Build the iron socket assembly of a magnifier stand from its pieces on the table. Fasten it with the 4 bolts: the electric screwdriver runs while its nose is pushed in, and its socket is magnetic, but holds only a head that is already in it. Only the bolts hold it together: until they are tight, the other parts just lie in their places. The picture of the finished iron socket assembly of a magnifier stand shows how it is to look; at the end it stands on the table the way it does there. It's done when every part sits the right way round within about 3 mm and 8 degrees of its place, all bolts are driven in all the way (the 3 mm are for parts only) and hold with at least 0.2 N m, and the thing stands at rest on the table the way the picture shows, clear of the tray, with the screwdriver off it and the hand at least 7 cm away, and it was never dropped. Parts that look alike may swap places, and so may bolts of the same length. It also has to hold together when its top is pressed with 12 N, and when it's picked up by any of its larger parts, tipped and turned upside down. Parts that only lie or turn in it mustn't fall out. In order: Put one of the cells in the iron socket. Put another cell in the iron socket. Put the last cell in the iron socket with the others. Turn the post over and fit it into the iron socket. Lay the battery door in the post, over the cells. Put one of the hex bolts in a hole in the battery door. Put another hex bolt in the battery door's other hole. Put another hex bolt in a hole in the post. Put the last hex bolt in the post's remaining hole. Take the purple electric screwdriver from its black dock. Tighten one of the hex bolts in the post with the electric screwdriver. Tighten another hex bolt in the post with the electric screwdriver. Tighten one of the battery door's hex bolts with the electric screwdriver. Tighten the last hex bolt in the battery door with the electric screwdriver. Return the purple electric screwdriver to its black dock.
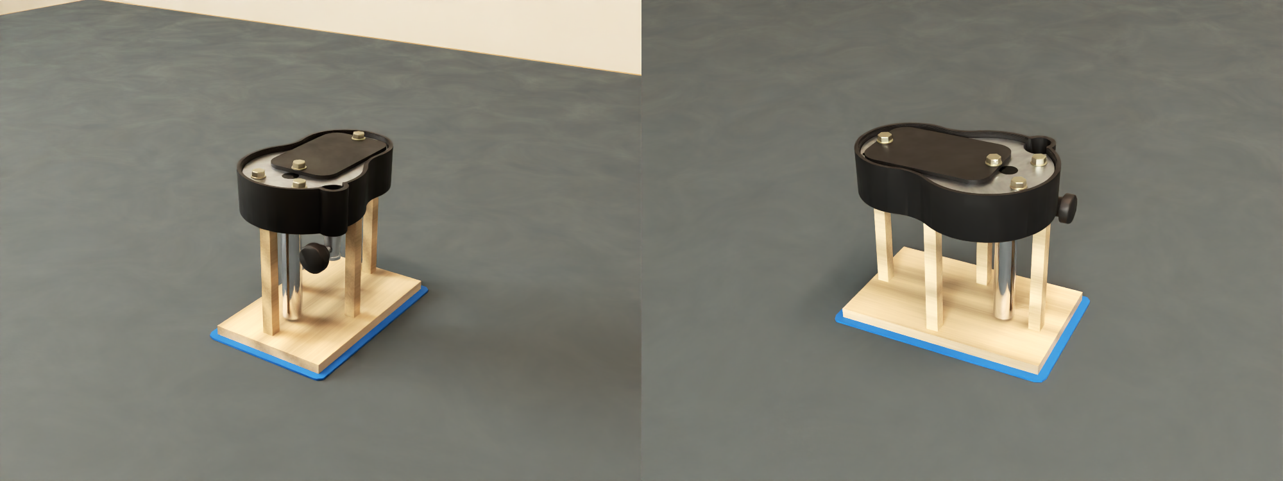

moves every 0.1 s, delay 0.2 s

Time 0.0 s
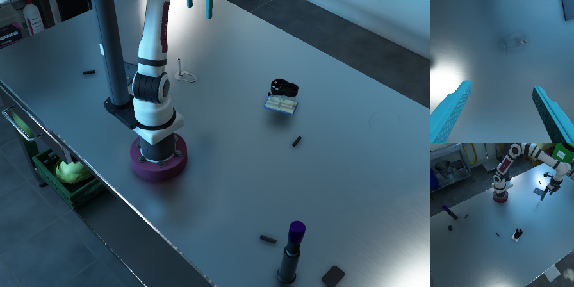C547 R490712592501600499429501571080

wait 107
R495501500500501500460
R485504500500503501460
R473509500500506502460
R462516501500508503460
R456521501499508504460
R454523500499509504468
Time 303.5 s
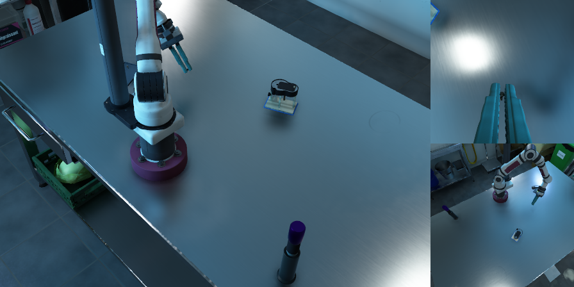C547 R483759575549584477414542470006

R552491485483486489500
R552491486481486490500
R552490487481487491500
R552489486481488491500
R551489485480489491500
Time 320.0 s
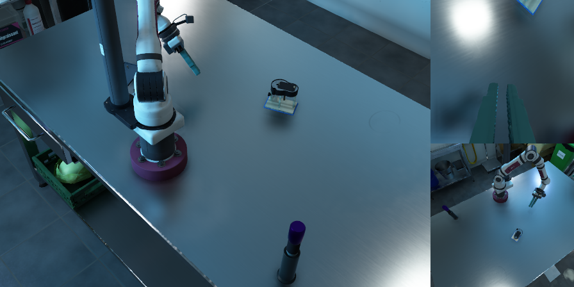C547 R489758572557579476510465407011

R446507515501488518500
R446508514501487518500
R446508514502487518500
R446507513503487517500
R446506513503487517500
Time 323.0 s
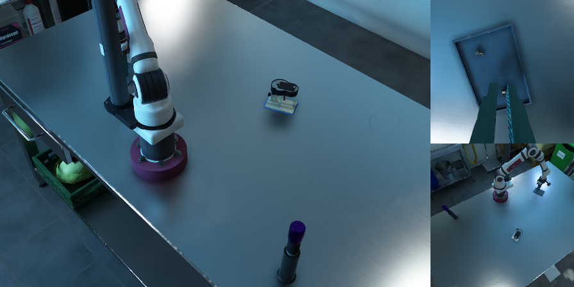C547 R422774587499600501575501434011

R500504498
R500503499
R500504500
R500504500
R500503500
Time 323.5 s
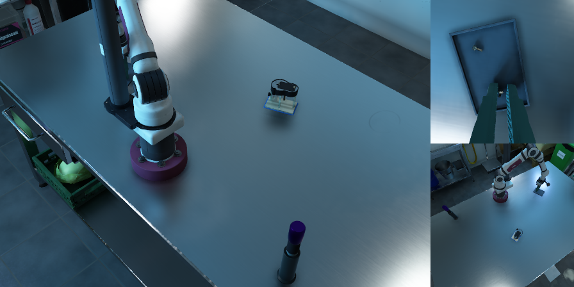C547 R422776586499600501578501438011

R500500500
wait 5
R500500500500500500489
hold
hold
hold
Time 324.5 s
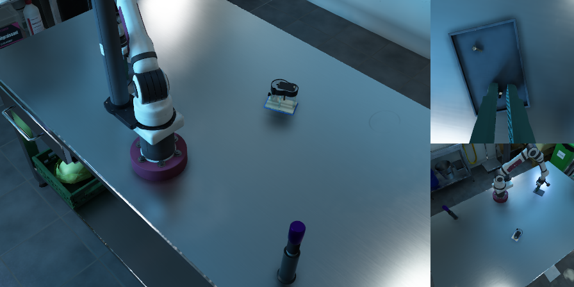C547 R422777586499600501578501438010

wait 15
R501499500
R502489499
R505477498500502499500
R520475494498506494500
R537480490495511490500
R549486488494514487500
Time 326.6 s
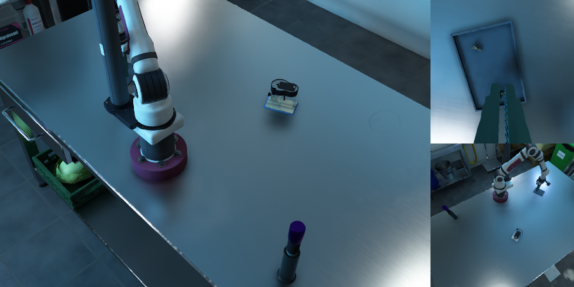C547 R423774586499600501578501438006

R554491487495515484500
R556493488496515483500
R555493489496515483500
R554492488497515482500
R553491486498514482500
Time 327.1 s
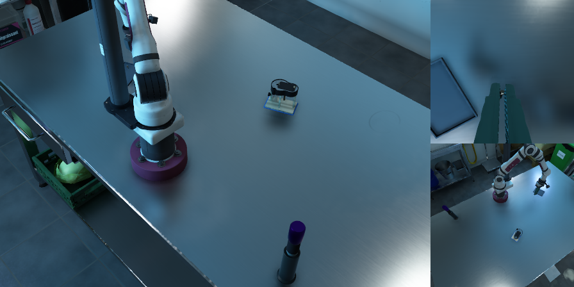C547 R444765581518598493562483423006

R552492486498514482500
R552493487499514481500
R553493488500513481500
R553491487501512481500
R553490485501512481500
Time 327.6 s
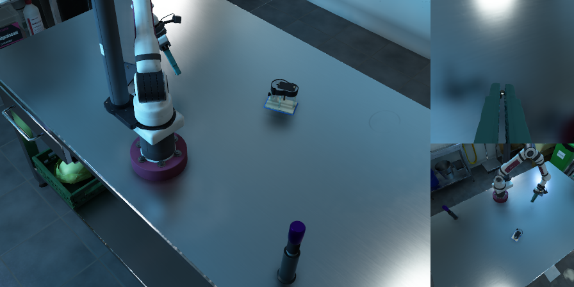C547 R475761574544588480528466411006

R553490484502512480500
R553490485503511480500
R553490487503510480500
R553491488503510479500
R552491488504509479500
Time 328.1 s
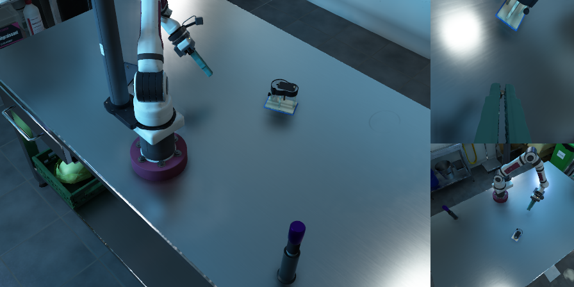C547 R503756567564571471497465406006

R551491487505508479500
R550490487505507479500
R550490487505506479500
R550490487506506479500
R548494489506505480500
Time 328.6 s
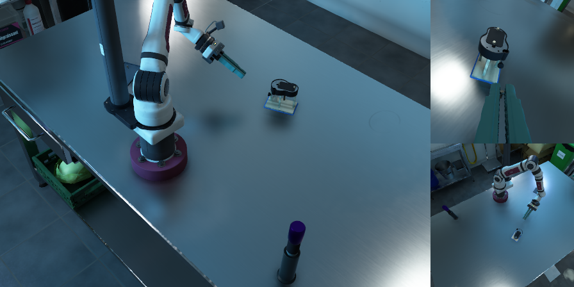C547 R530751560580548464471478407006

R544498492505503482500
R530506495504501487500
R515512497502500493500
R505511499
R501505499
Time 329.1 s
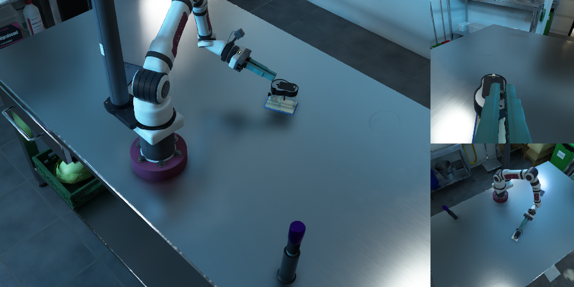C547 R553750555588526460459498409006

hold
hold
hold
hold
hold
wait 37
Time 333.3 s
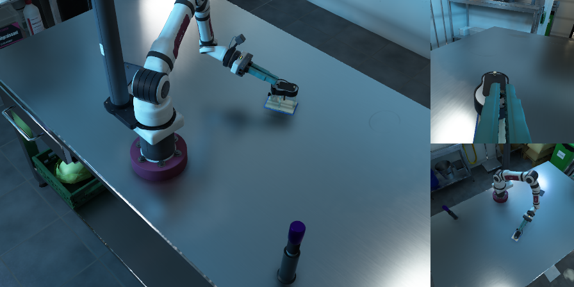C547 R554753555589524460459500409006

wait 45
R499501500498500501500
R498503499494500503500
R497505499492500504500
R498503499494500503500
R499501500
hold
hold
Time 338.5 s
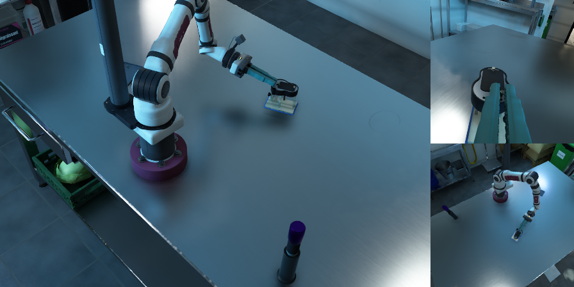C547 R553754555588524458460490409006

hold
hold
R500502500
R500503500
R500503500
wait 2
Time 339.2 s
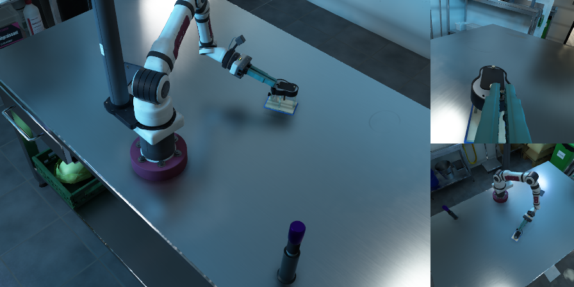C547 R553755555588524458460489409006

hold
hold
R500499500500500500514
R500499500500500500505
R500500500
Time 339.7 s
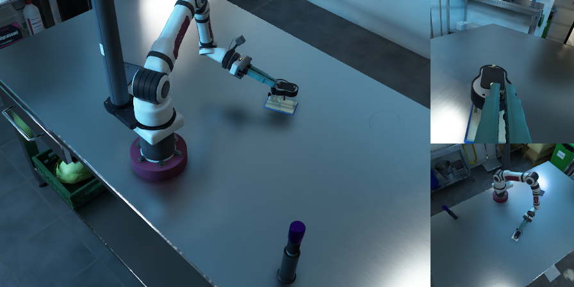C547 R553755555588524458460489409006

hold
hold
hold
hold
hold
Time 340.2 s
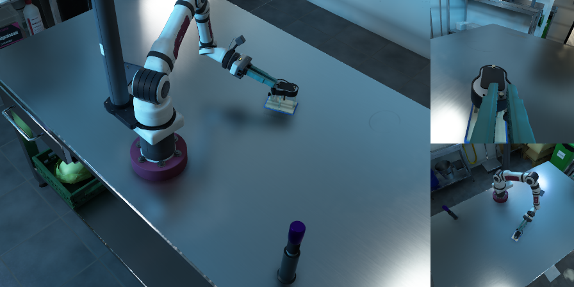C547 R553755555588524458460489409011

hold
hold
hold
hold
hold
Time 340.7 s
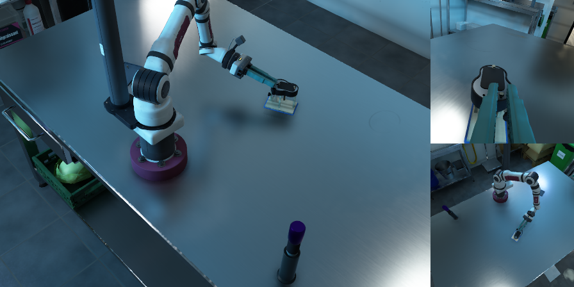C547 R553755555588524458460489409011

hold
hold
hold
hold
hold
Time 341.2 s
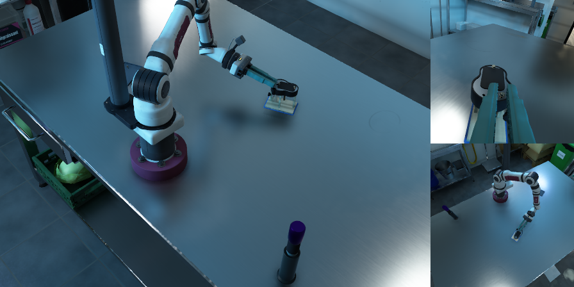C547 R553755555588524458460489409011

hold
hold
hold
hold
hold
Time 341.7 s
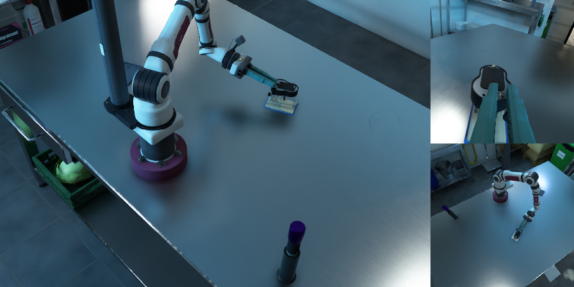C547 R553755555588524458460489409011

hold
hold
hold
hold
hold
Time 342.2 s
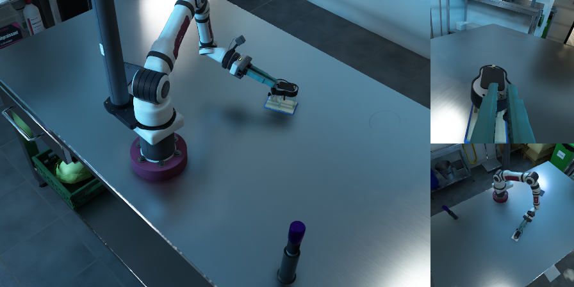C547 R553755555588524458460489409011

hold
hold
hold
hold
hold
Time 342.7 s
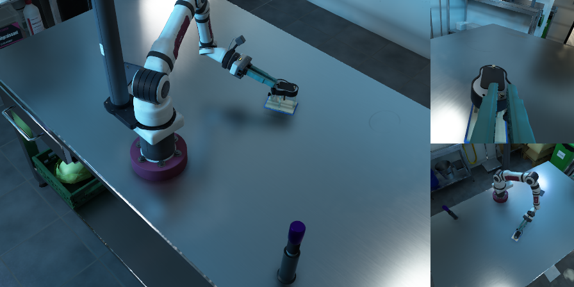C547 R553755555588524458460489409011

hold
hold
hold
hold
hold
